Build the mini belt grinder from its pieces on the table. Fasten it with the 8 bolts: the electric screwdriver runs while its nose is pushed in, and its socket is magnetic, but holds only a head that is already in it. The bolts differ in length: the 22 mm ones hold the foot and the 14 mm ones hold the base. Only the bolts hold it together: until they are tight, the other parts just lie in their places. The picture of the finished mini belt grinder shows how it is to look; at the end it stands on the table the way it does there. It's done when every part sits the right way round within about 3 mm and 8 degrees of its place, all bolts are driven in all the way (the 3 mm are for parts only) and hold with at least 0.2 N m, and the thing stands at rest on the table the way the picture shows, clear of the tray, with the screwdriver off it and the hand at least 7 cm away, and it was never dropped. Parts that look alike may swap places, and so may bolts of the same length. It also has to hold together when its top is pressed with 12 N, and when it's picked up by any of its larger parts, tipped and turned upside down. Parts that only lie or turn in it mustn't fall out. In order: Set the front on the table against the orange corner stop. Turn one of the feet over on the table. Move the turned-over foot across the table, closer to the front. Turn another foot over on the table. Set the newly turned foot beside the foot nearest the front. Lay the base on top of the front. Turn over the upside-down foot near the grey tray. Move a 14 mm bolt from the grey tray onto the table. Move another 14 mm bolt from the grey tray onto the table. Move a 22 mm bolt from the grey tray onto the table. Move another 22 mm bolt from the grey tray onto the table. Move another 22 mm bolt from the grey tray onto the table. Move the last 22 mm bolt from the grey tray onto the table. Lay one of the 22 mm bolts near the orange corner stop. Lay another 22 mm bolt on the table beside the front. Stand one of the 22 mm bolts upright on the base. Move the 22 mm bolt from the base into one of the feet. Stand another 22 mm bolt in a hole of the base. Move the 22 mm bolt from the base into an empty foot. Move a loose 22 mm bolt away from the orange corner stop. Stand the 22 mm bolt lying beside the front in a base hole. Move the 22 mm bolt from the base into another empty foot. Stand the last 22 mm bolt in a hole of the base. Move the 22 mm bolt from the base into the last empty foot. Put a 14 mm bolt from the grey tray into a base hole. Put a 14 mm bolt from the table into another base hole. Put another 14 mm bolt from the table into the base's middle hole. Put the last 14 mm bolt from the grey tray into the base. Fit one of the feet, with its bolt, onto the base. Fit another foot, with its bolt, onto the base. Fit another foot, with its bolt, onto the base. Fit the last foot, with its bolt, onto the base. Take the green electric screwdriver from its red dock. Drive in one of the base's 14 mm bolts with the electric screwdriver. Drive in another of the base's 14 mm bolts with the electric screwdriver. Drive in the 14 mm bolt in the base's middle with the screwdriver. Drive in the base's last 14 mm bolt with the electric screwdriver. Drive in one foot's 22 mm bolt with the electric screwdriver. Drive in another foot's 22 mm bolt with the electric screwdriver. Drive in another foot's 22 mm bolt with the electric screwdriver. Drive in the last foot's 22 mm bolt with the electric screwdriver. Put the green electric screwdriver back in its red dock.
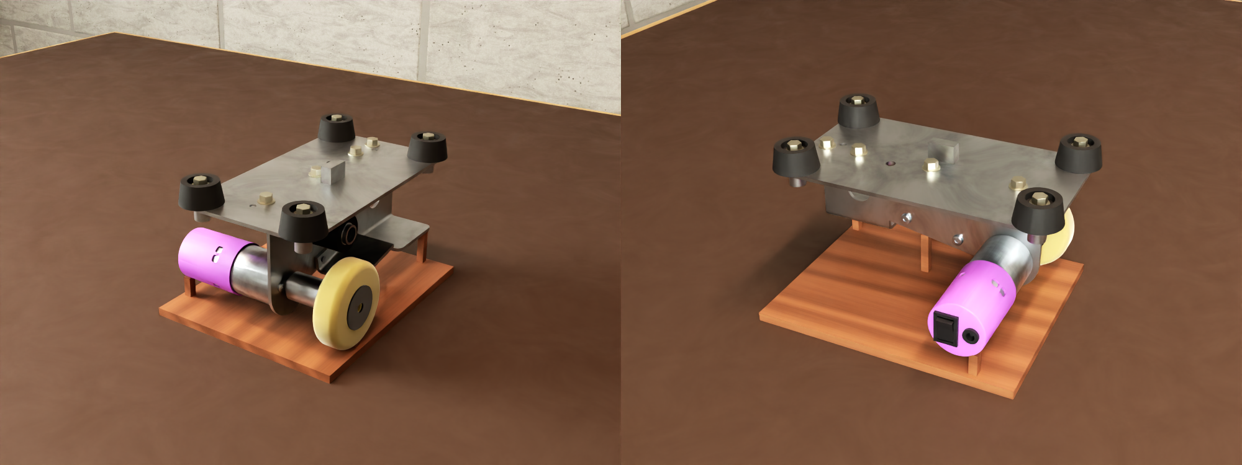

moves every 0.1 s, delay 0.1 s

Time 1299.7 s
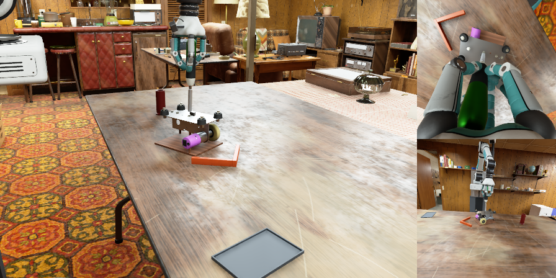C520 R482546537496600496476503597017t500472647i512491645m509502640r503511642l489511639e419423490

R516497488500500499500t498522489l518487492
R522497484t498522489
R523496484t498522489i488510492
R519496488t498522489l519487491
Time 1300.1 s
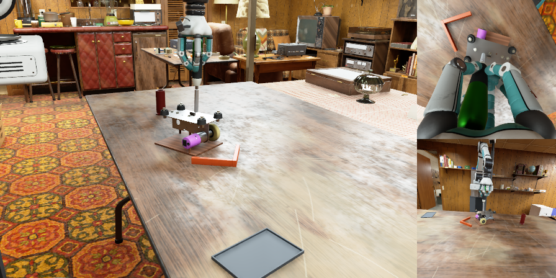C520 R489545533496600496476503597017t500472647i512491645m509502640r503511642l489511639e422424488

R511497493t498522489i489510492
Rt498522489
Rt498522489
Rt498522489
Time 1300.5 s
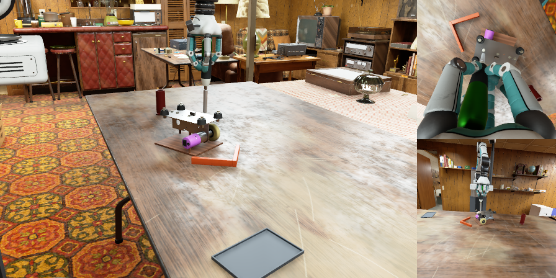C520 R494545530496600496476503597017t500472647i512491645m509502640r503511642l489511639e424426488

R500498499t498522489i489509492
Rt498522489l519488490
Rt498522489
Rt498522489
Rt498522489i490509493
Rt498522489
Rt498522489
Rt498522489
Rt498522489l520488490
Rt498522489
Rt498522489
Rt498522489
Rt498522489
Rt498522489i491509494
R498499496t498522489l520489489
R495500493501500498500t498522489
